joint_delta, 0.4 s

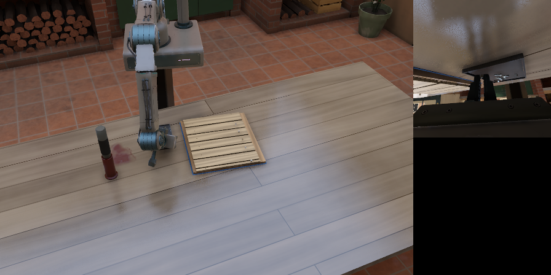R joints 2 78 0 70 14 81 10, 501 37 20, -71 26 -65, -35 -94 0, 6. Torso joints 604. Base. Camera 1711 56 1097, -74 8 -66, 12 99 0

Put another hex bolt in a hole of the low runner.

R452356499721572285552497 T502 B500500500
